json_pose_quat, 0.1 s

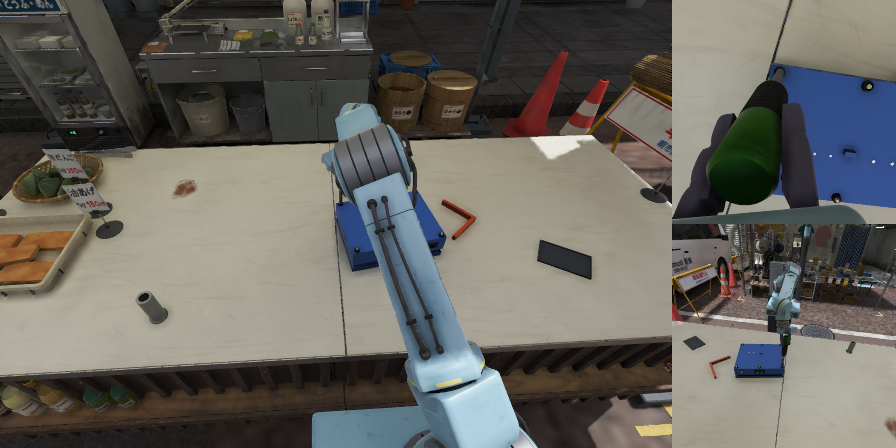R 786 111 256, 41 12 -91, 49 -86 11, 30. Base. Camera 21 180 807, 69 -4 -72, -6 -100 0
{"arm": {"position": [0.786, 0.111, 0.256], "rotation": [0.002, -0.940, -0.262, -0.216], "gripper": 0.030}, "base": [0.000, 0.000, 0.000]}

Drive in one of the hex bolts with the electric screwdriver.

{"arm": {"position": [0.777, 0.110, 0.253], "rotation": [-0.019, -0.932, -0.264, -0.248], "gripper": 0.000}}
